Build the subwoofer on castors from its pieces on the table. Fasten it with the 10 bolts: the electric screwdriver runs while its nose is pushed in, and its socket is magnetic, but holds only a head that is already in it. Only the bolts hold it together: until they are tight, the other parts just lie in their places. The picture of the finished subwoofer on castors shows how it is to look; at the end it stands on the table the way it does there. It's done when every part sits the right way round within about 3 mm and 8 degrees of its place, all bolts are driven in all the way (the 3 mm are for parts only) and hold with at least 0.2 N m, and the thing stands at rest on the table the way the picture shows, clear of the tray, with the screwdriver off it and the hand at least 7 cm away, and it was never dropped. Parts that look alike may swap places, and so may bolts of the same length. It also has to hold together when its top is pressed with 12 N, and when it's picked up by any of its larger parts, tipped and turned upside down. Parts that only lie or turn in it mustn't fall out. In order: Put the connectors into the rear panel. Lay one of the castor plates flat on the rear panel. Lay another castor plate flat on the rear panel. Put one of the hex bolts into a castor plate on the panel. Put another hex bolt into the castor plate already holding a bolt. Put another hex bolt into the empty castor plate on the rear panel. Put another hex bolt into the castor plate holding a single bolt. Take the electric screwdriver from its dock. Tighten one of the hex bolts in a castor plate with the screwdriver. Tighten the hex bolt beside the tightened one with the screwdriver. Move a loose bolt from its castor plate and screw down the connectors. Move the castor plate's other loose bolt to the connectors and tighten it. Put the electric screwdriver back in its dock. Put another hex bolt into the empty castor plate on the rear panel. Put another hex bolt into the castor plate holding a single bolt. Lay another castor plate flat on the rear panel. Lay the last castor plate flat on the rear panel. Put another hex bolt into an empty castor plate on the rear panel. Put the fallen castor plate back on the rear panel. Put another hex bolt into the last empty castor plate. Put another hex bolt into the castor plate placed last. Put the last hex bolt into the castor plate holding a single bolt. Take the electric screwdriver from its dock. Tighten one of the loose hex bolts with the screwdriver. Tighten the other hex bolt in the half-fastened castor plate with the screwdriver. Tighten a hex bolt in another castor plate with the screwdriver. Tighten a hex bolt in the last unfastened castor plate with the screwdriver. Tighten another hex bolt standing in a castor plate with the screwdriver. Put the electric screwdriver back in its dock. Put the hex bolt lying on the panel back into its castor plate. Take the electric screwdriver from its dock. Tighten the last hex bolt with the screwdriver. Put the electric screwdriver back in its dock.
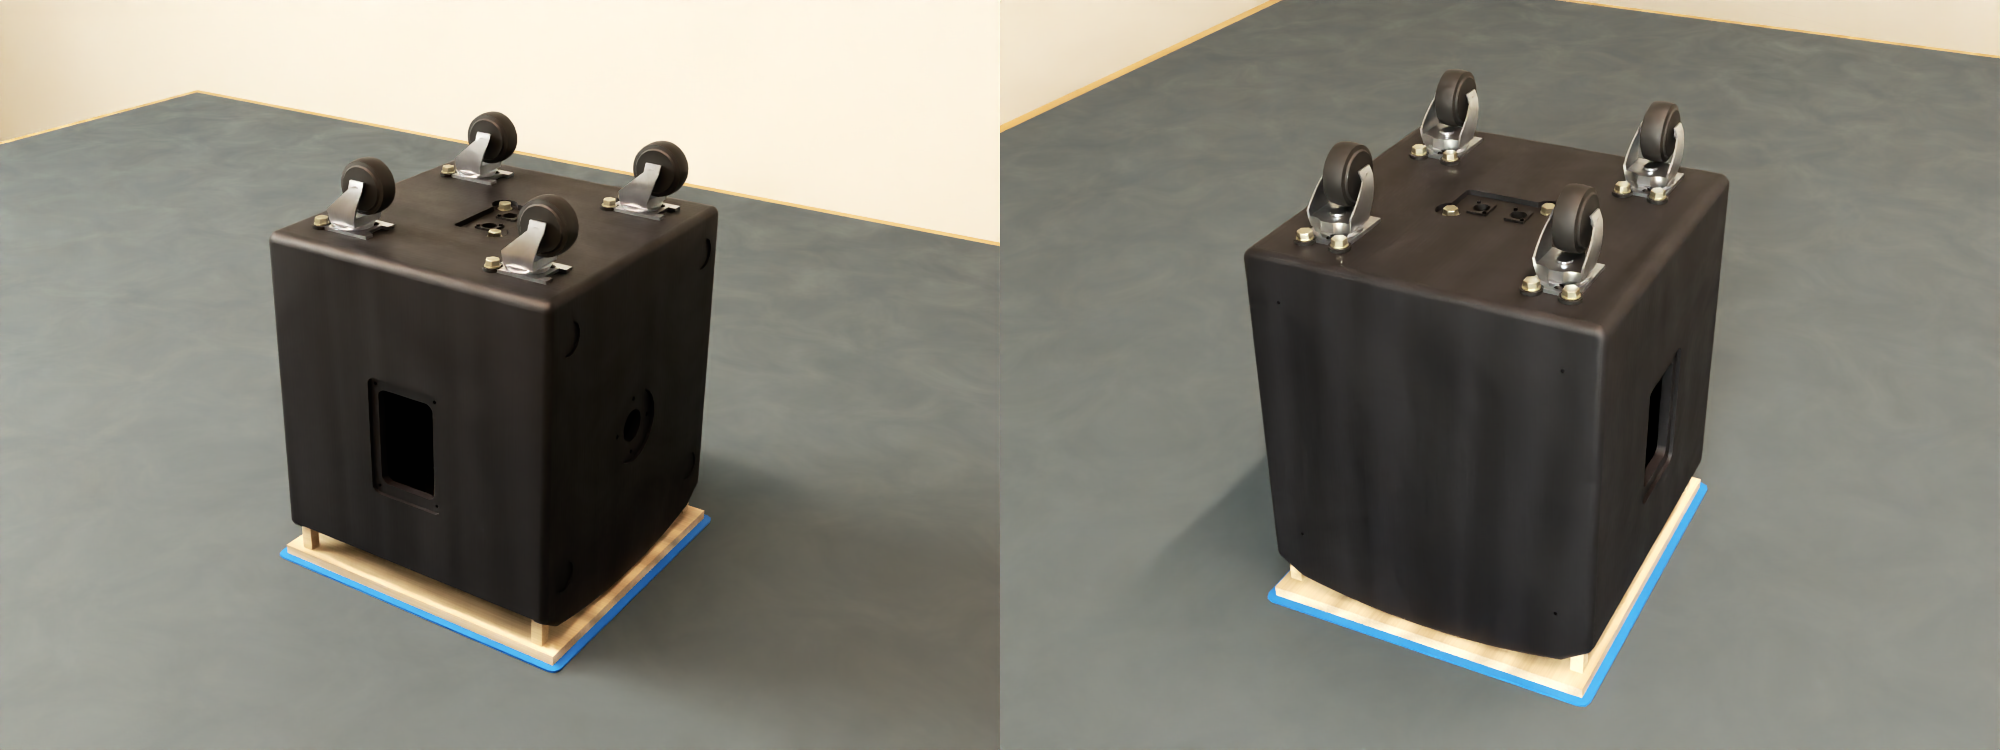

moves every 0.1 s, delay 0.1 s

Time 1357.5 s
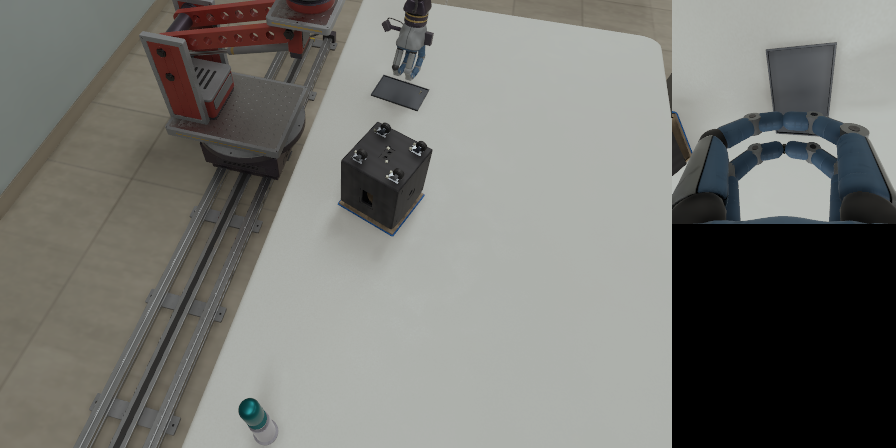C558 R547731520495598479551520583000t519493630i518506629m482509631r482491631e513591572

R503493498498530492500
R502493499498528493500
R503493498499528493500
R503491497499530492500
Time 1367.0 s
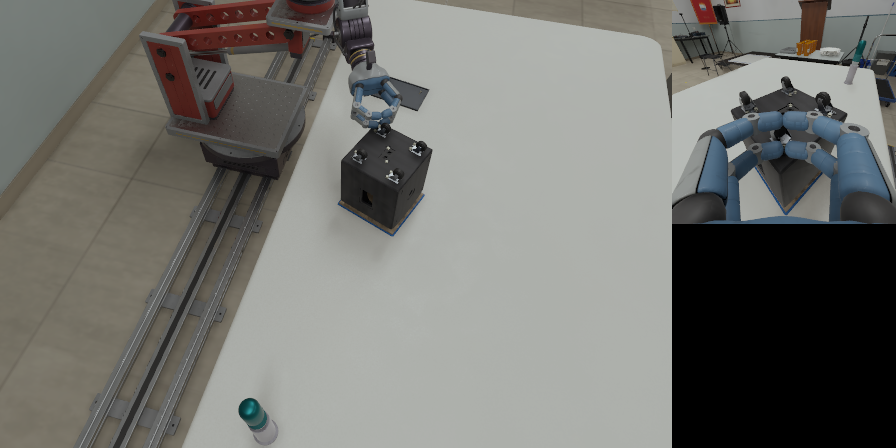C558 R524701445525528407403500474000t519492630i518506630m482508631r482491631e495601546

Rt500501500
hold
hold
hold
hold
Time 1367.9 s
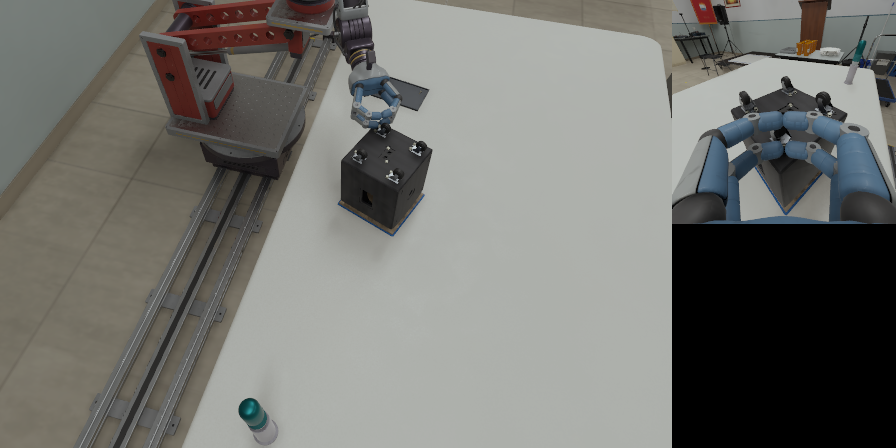C558 R524702445525528407403500474000t519493630i518506630m482508631r482491631e495601546

R500501500
hold
hold
hold
hold
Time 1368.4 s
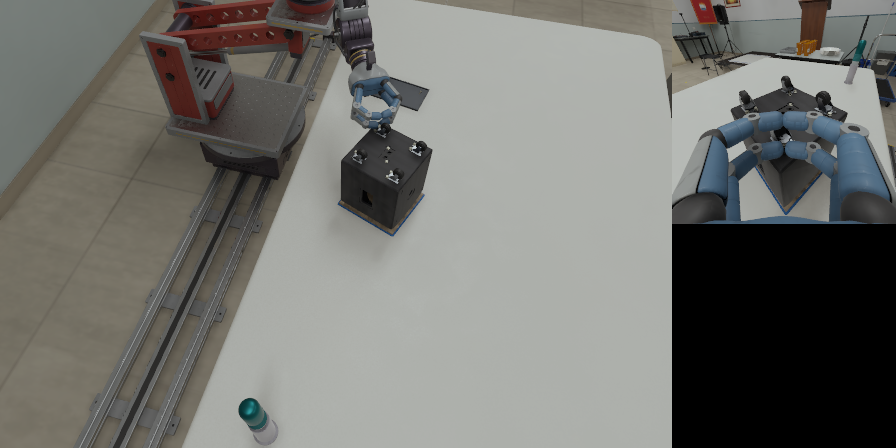C558 R524702445525528407403500474000t519493630i518506630m482509631r482491631e495601546

hold
hold
hold
hold
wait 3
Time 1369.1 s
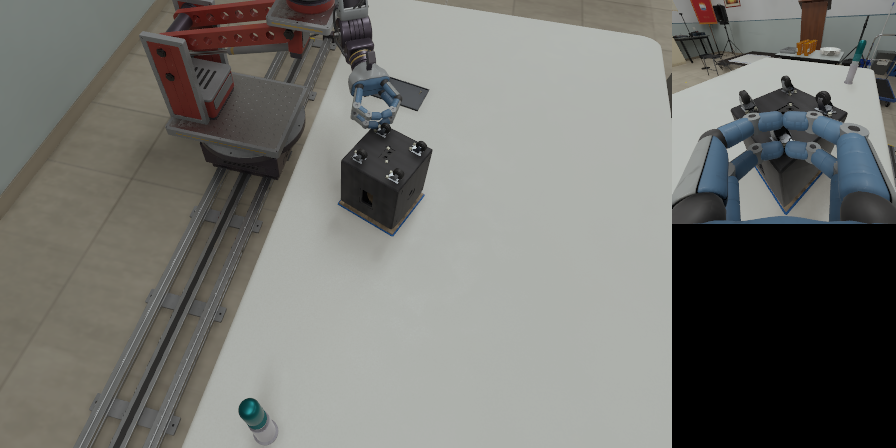C558 R524702445525528407403500474000t519493630i518506630m482509631r482491631e495601546

hold
hold
hold
hold
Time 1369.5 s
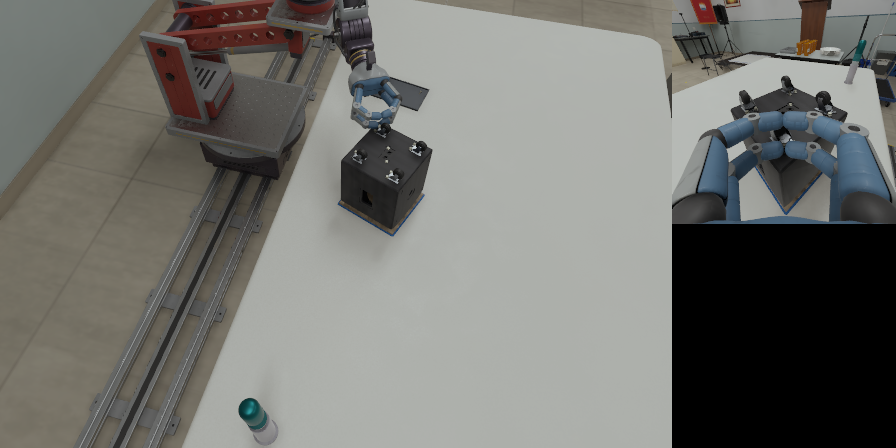C558 R524702445525528407403500474000t519493630i518506630m482509631r482491631e495601546

hold
hold
hold
hold
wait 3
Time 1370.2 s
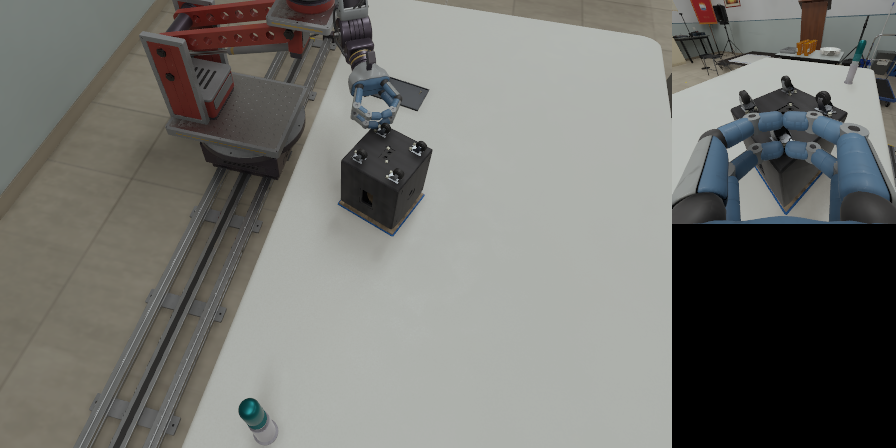C558 R524702445525528407403500474000t519493630i518506630m482509631r482491631e495601546

hold
hold
hold
hold
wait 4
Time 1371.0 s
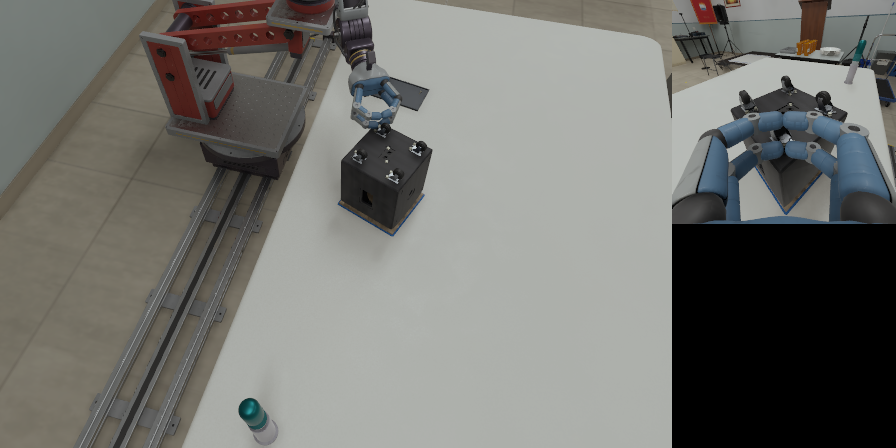C558 R524702445525528407403500474000t519493630i518506630m482509631r482491631e495601546

hold
hold
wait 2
R500499500
R500498500
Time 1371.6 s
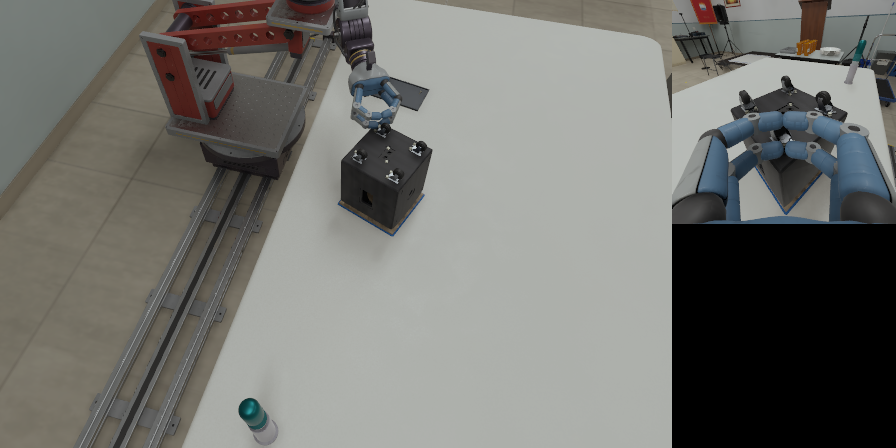C558 R524702445525528407403500474000t519493630i518506630m482509631r482491631e495601546

hold
R500499500
R500499500
hold
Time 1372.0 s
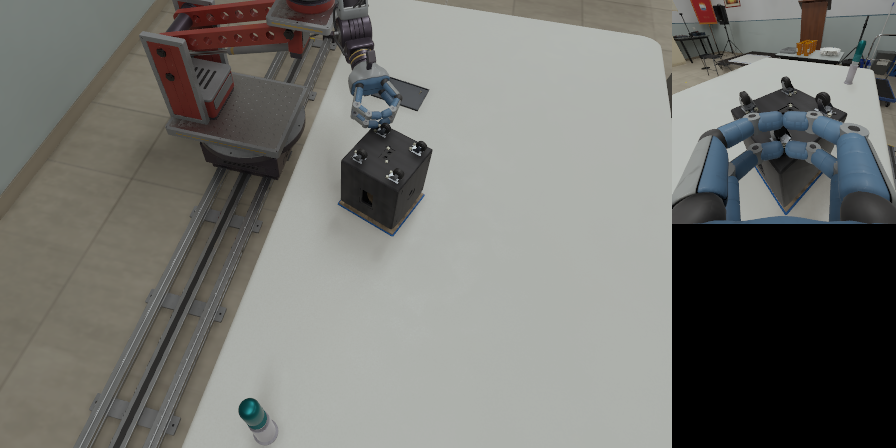C558 R524701445525528407403500474000t519493630i518506630m482509631r482491631e495601547

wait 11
R501501500
R501502500
R501503500
hold
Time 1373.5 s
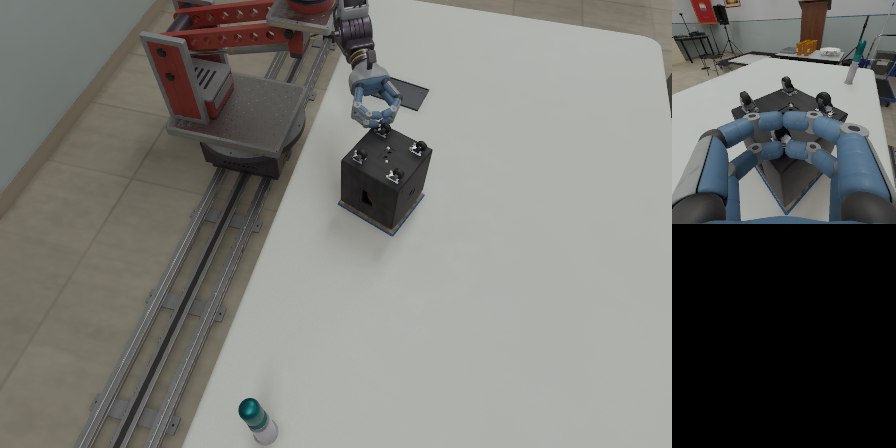C558 R524701445525528407403500474000t519493630i518506630m482509631r482491631e495601546

hold
hold
hold
hold
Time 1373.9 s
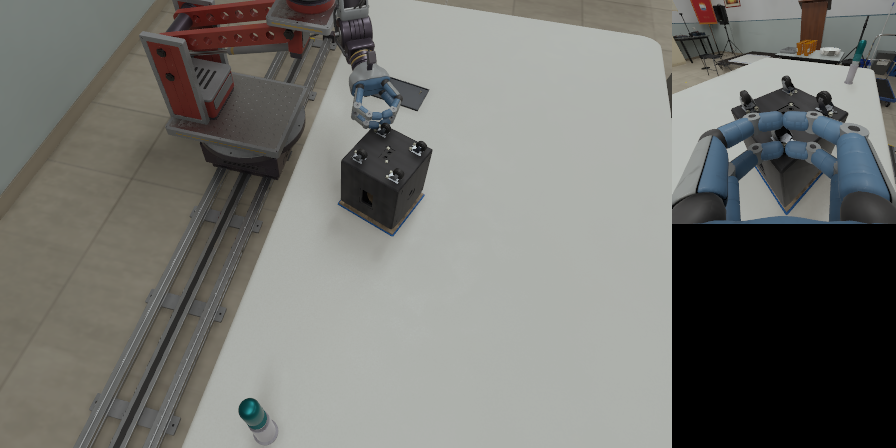C558 R524702445525528407403500474000t519493630i518506630m482509631r482491631e496601546

hold
hold
hold
hold
hold
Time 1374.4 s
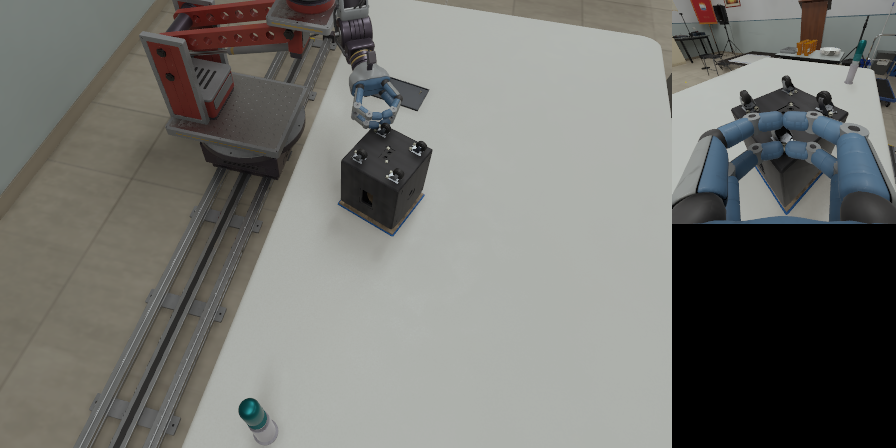C558 R524702445525528407403500474000t519493630i518506630m482509631r482491631e496601546

hold
hold
hold
hold
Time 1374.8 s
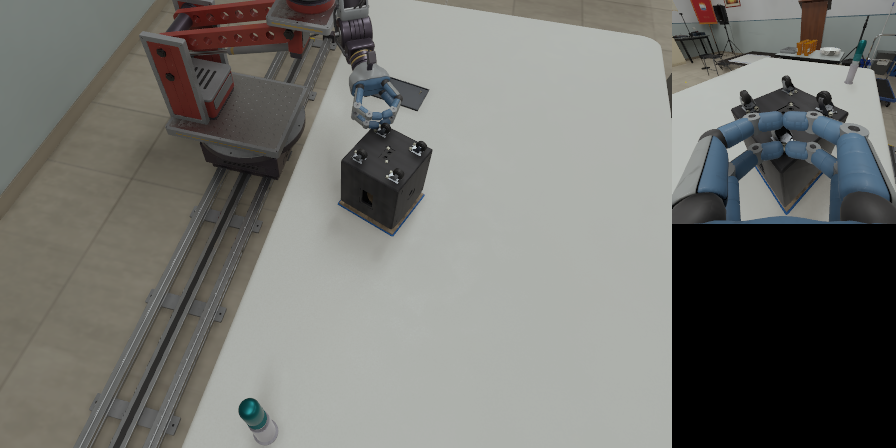C558 R524702445525528407403500474000t519493630i518506630m482509631r482491631e496601546

hold
hold
hold
hold
